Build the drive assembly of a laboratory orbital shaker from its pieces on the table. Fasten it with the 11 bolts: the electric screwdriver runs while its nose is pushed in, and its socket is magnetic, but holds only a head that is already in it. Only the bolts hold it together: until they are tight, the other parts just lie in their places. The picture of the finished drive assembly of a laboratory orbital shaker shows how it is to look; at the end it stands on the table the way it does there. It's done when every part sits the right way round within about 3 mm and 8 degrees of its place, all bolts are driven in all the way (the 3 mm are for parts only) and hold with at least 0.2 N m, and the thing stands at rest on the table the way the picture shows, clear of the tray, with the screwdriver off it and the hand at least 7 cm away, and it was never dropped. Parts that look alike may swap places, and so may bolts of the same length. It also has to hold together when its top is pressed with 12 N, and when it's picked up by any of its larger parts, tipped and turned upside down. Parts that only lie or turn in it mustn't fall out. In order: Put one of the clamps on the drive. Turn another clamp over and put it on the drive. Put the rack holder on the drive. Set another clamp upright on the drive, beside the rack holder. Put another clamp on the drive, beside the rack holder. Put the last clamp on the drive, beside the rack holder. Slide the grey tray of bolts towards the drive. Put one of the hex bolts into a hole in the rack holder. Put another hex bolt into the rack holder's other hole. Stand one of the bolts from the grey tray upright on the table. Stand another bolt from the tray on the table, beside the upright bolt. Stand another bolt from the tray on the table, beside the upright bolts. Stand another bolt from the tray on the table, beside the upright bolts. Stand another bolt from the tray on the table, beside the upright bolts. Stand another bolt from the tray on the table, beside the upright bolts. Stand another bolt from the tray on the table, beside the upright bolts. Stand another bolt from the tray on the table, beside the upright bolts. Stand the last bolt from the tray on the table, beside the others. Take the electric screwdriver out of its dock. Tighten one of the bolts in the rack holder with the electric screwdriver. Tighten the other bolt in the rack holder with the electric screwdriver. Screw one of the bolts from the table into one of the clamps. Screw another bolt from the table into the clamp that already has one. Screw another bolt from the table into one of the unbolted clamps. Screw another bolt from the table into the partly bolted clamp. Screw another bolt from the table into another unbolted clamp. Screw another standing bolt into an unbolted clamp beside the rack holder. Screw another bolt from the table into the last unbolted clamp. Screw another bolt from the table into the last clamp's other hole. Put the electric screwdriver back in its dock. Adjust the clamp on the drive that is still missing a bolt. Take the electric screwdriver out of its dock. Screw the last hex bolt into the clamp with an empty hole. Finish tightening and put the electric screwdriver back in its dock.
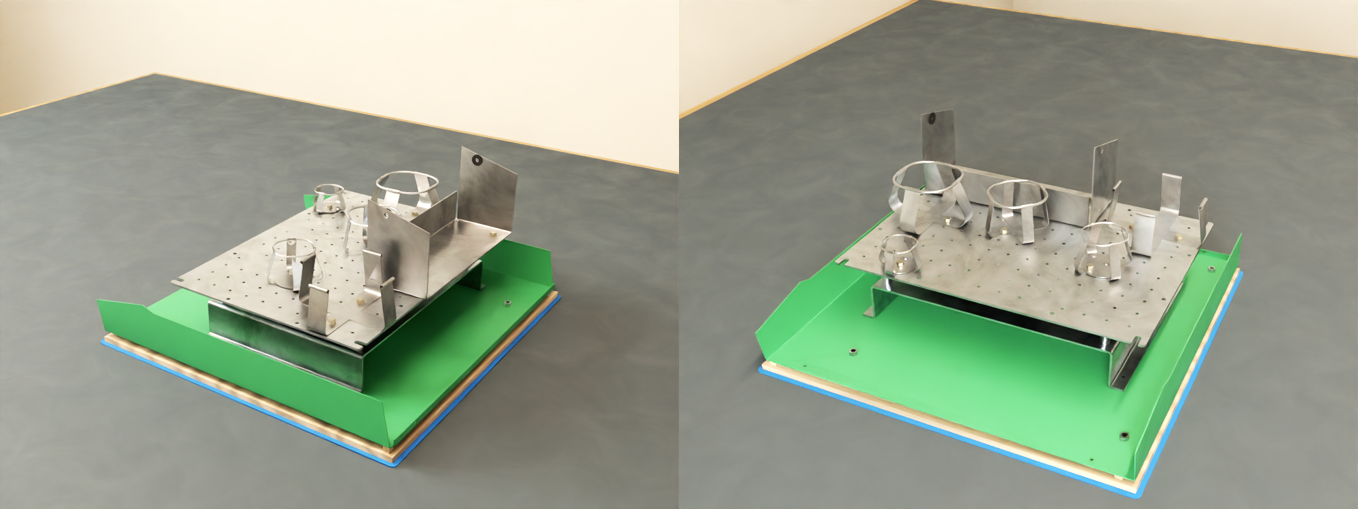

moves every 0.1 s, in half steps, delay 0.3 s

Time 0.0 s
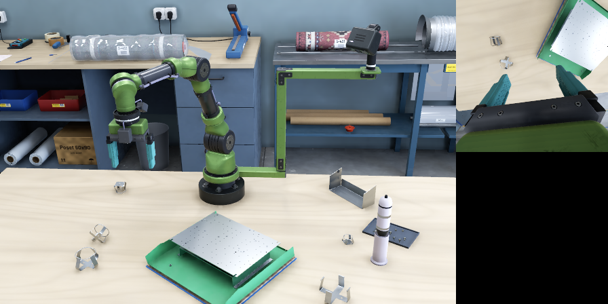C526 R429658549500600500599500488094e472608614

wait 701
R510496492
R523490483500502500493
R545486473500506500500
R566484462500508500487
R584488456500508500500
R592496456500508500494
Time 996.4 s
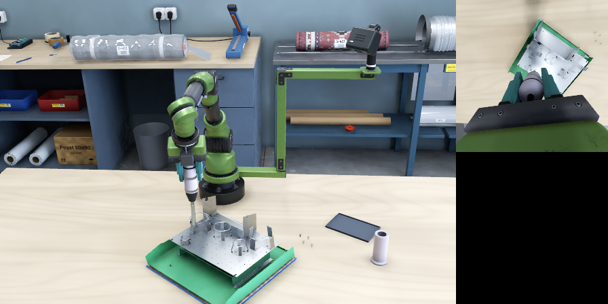C526 R468664540500595531600500503038e479615598

R496520499
R500506500
hold
hold
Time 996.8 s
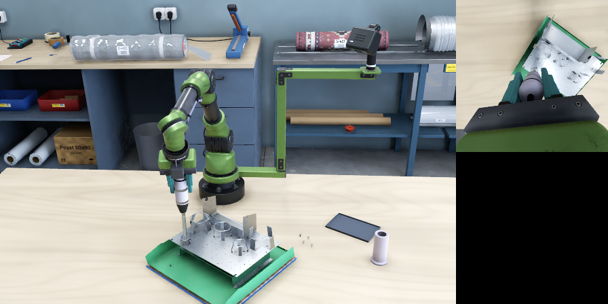C526 R462674541500595532600500503038e477614599

hold
hold
hold
hold
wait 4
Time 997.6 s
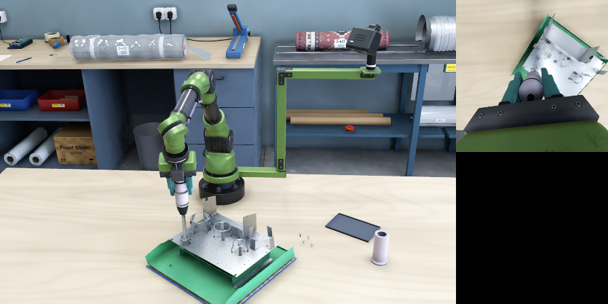C526 R462675541499595532600500503038e477614599

hold
hold
hold
hold
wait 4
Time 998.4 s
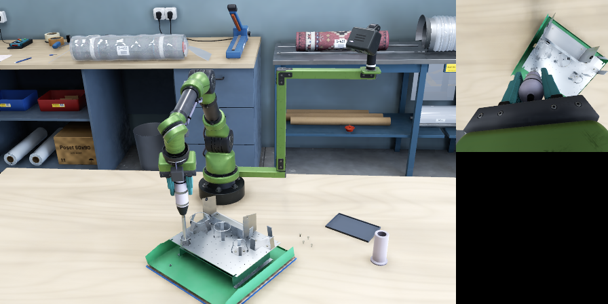C526 R462675541499595532600500503038e477614599

hold
hold
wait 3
R501506498
R501516496502500501500
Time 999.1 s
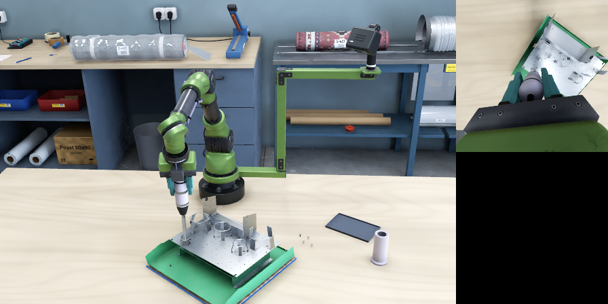C526 R462675541499595532600500503038e477614599

R501514498
hold
R500500500
hold
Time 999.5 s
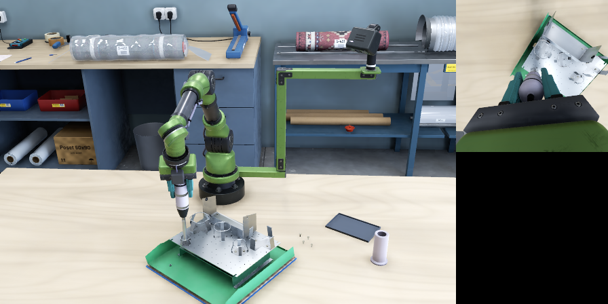C526 R462678541499595532600500503038e477615598

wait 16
R500502500
R500504500
R500504500
hold
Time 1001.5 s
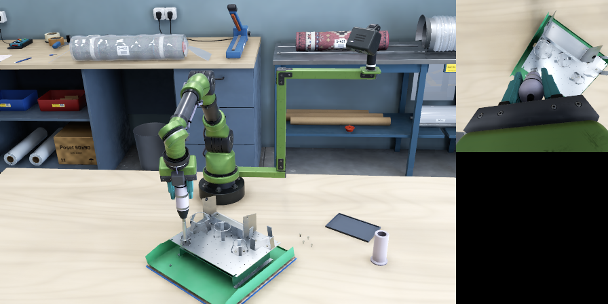C526 R462678541499595532600500503038e477615598

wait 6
R500500500
R500502500
R500502500
hold
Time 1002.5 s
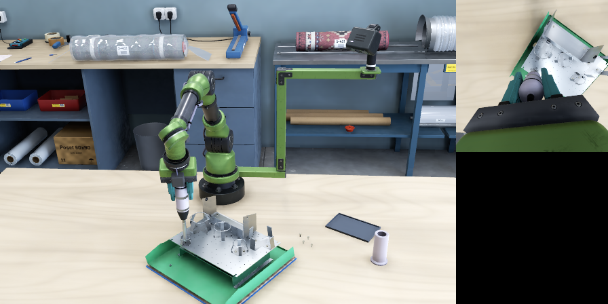C526 R462679541499595532600500503038e477615598

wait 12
R500500500
R500504500
R500506500
R500508500
R500508500
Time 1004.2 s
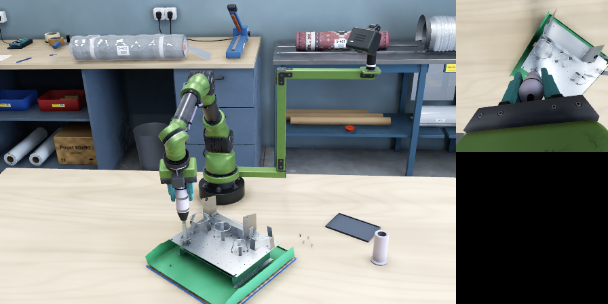C526 R462680541499595532600500503038e477615598

hold
hold
R500506500
R500508500
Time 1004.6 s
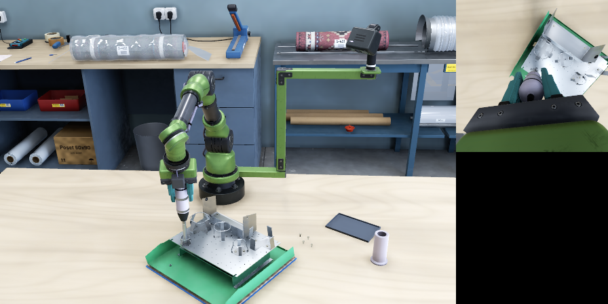C526 R462680541499595532600500502038e477615598

hold
hold
hold
hold
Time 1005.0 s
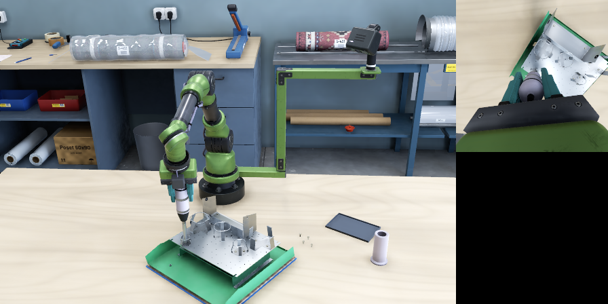C526 R462681541499595532600500502038e477615598

hold
hold
R500508500
hold
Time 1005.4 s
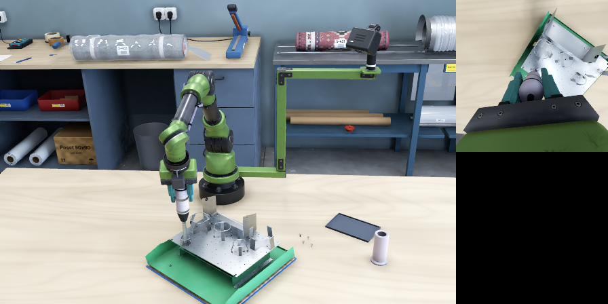C526 R462681541499595532600500503038e477615598

hold
hold
hold
hold
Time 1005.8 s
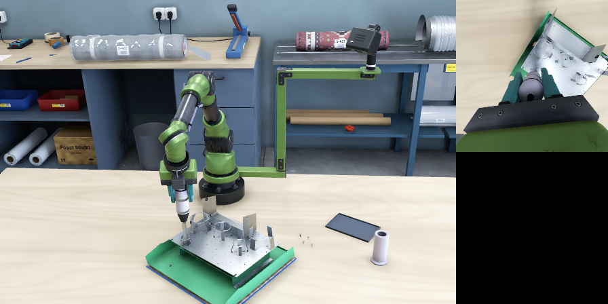C526 R462681541499595533600500503038e477615598

hold
R500506500
hold
hold
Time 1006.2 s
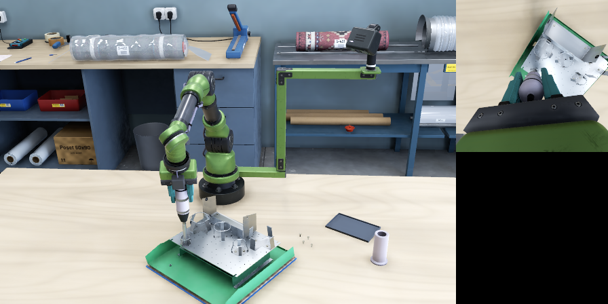C526 R462681541499595533600500503038e477615598

R500506500
hold
hold
R500506500
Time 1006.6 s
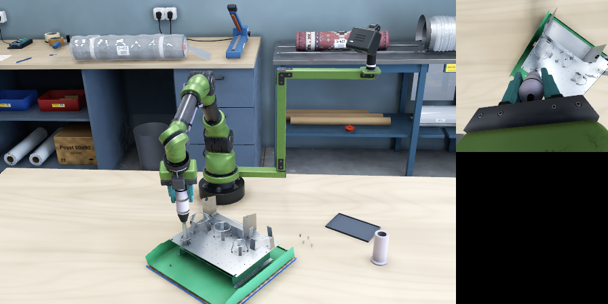C526 R462681541499595533600500503038e477615598

hold
hold
hold
hold
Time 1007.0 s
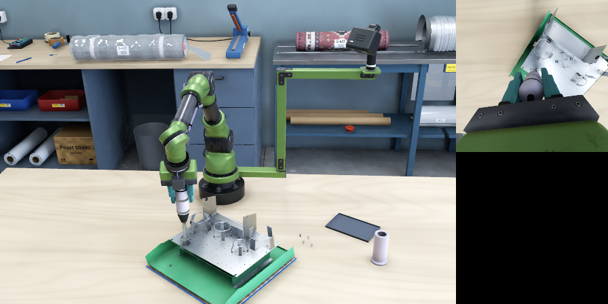C526 R462681541499595533600500503038e477615598

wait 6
Re513500497
hold
hold
hold
hold
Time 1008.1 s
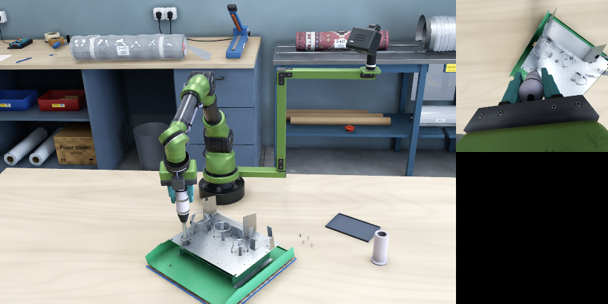C526 R462681541499595532600500502038e478615597

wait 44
R500500500
R500490500
R500474500
R500454500
R505446495
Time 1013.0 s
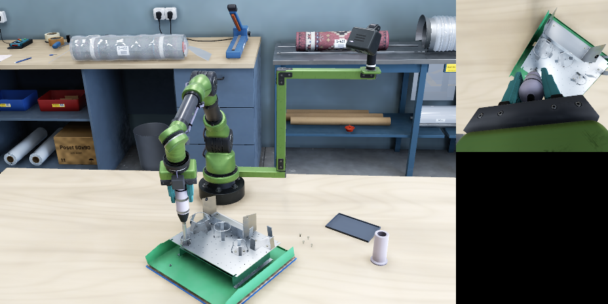C526 R462681541499595532600500502038e479615597

R513446491
R530456489500504500500
R552472491500506500500
R577486492500508500500
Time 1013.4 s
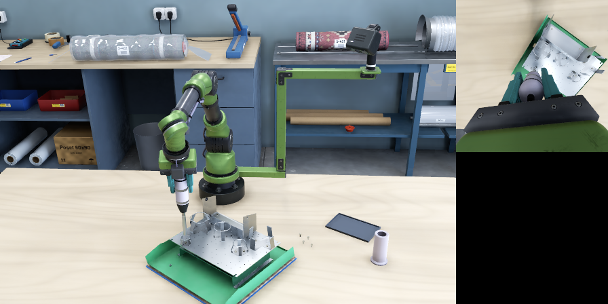C526 R463672540499595532600500503038e479615598

R593494494500510500500
R602498496500510500500
R604498499500510500500
R604498505500510500500
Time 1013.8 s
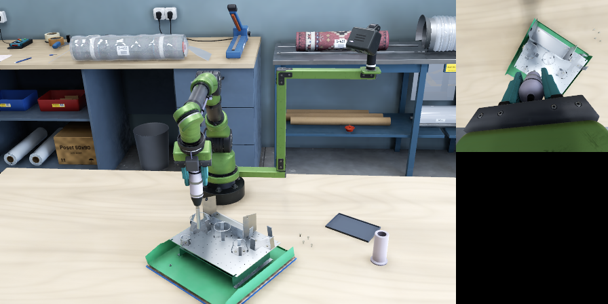C526 R476667538501595532600500498038e482615597

R605498510501512498500
R604498515499512498500
R603498519498510499500
R603498526500510500500
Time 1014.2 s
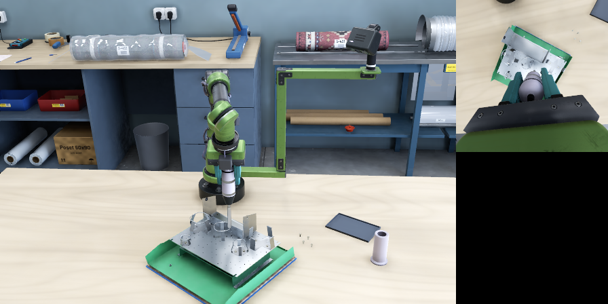C526 R498667539503595532599501490038e489615597

R601498531500512500500
R598498537500512500500
R594498542501510498500
R589508545501510498500
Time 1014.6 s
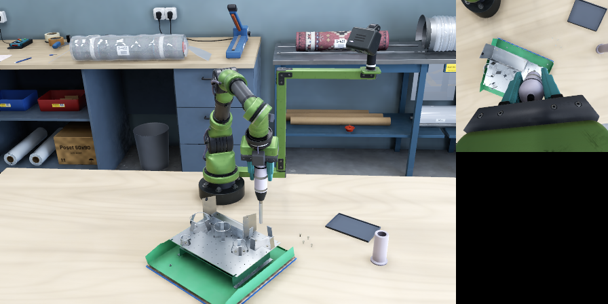C526 R521667543506595532598500482038e495614599

R584524543498510499500
R567550535500508500500
R547574525500506500500
R527588516500504500500
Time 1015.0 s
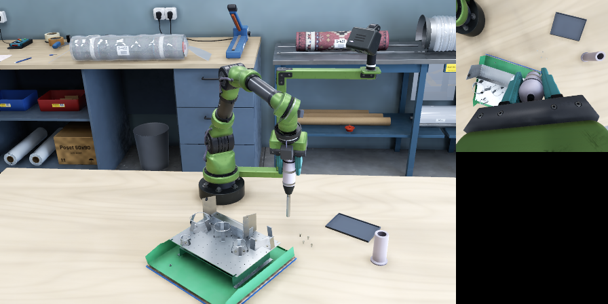C526 R541668552508595531597500474038e501613604

R516590510
R507574506
R503552503
R500528500
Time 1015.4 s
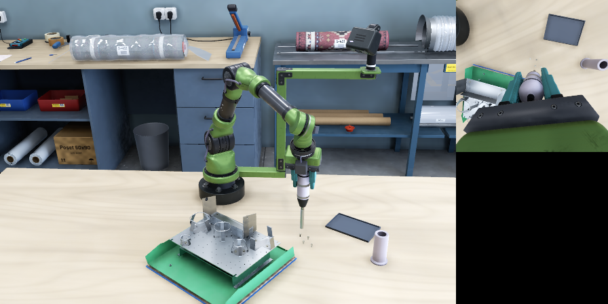C526 R550685557509595530596500471038e504613605

R498510499
hold
R500498500
hold
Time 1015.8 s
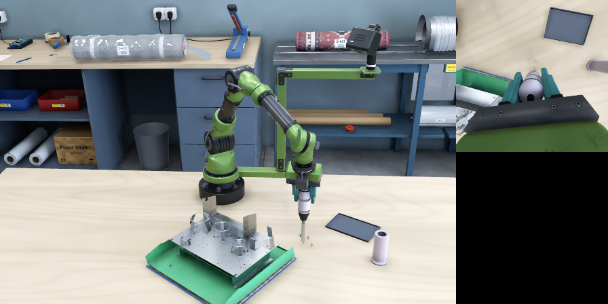C526 R551695558509595530596500471038e506615603

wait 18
R501500504500496500500
R503502513502486499500
R505502514502484499500
R502500507
R501498502500496500500
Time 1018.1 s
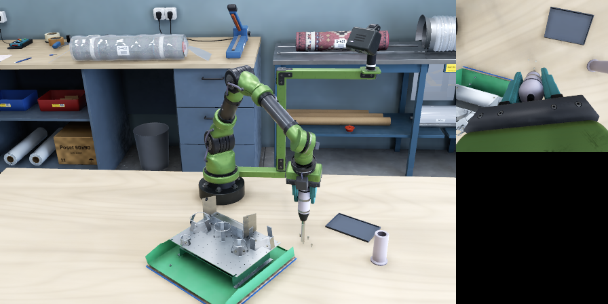C526 R551695558509595530596500471038e506615603

R500498500
hold
hold
hold
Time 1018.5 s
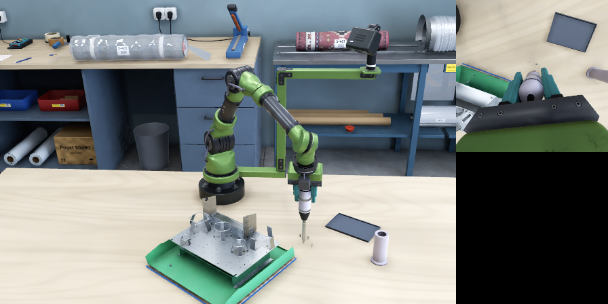C526 R551696560507594532598500479038e506615602

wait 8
R500502500
R500506500
R500506500
hold
hold
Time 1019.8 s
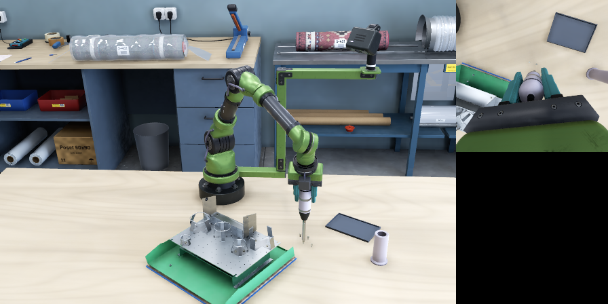C526 R551696560507594532598500479038e506615602

hold
hold
hold
hold
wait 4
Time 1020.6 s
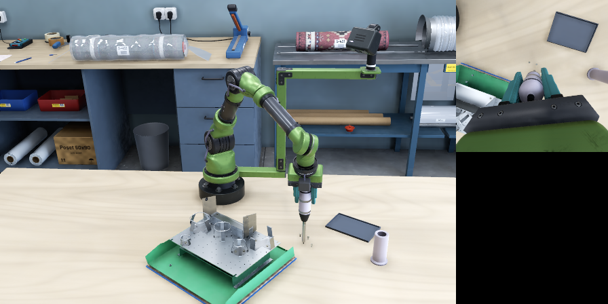C526 R551697560507594532598500479038e507615602

hold
R500494500
R500482500
R498462499
R497438497
R495416495
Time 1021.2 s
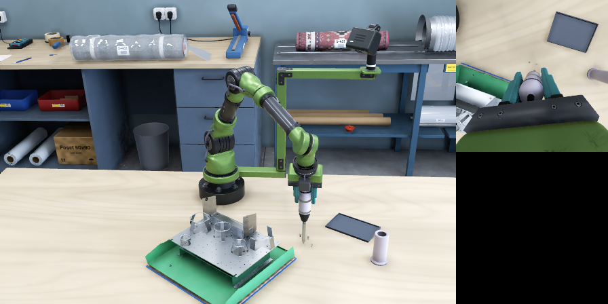C526 R551697560507594532598500479038e506615602

R490404491
R485404486
R476416467
R467432446500502500500
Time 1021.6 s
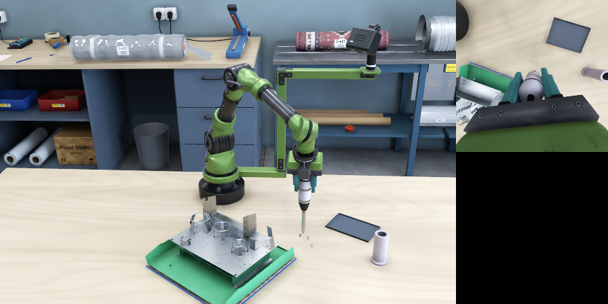C526 R551685560507594532598500479038e505613605

R460460427
R454484417500502500500
R443496420500502500500
R432498430498502499500
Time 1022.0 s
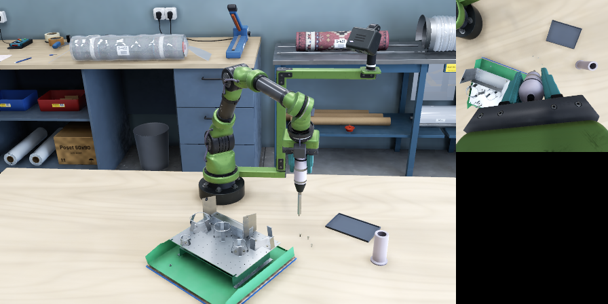C526 R546667553507594532598500479038e503614602

R417500447498502499500
R407500467498502501500
R401498490498502501500
R402498509500502500500
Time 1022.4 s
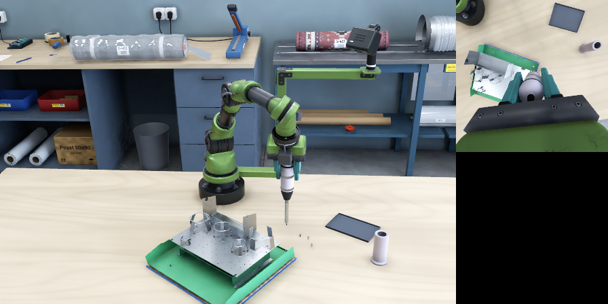C526 R533664536508594532597499477038e502622590

R407498529500502500500
R413498545499502502500
R417496554499502502500
R423498554500502500500
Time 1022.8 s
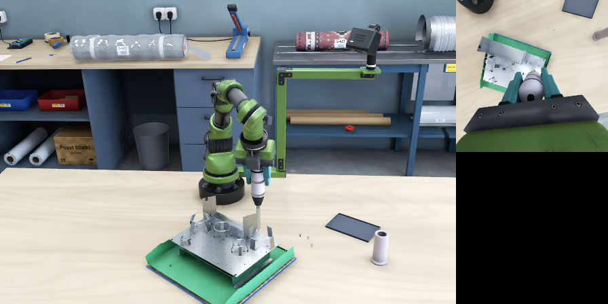C526 R513665533509595531597499476038e494620591

R439504542
R453512529
R469528515
R482540506
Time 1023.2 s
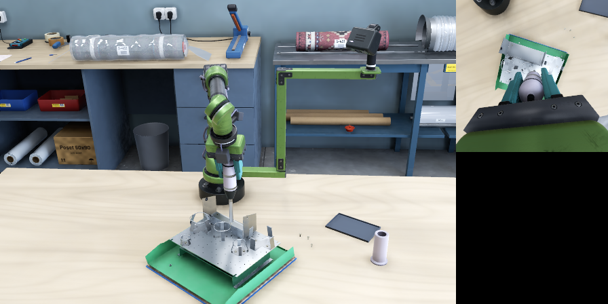C526 R495665544509595530597499474038e487611604

R491542502
R496532499
R501516498
hold
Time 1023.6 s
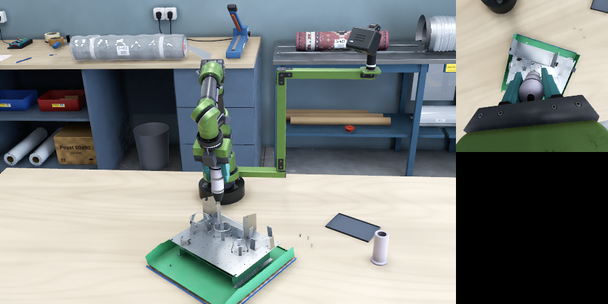C526 R488671548509595530597499474038e485609608

hold
hold
hold
R500498500
